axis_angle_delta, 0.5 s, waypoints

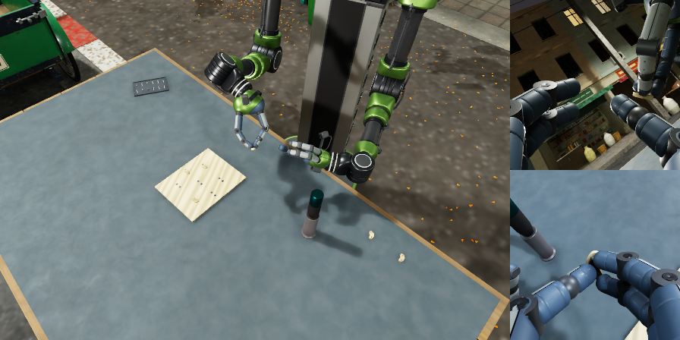R 565 -64 235, 66 43 -61, 50 -86 -8, 0, tips 0 -8 144, 12 8 146, -12 8 146. L 541 38 238, 50 -66 56, -28 -73 -62, 26, tips 0 22 146, 12 -21 147, -12 -21 146. Base. Camera 1196 257 992, -56 -28 -78, -44 90 0

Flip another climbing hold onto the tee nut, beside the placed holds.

right position: 0.0 -1.5 -1.4; rotation: -0.53 -0.80 0.29 26.1; thumb: 0.0 0.6 -0.2; index: 0.0 -0.5 -0.2; middle: 0.0 -0.5 -0.2
left gripper: 2.6; thumb: 0.0 0.0 0.0; index: 0.0 0.0 0.0; middle: 0.0 0.0 0.0
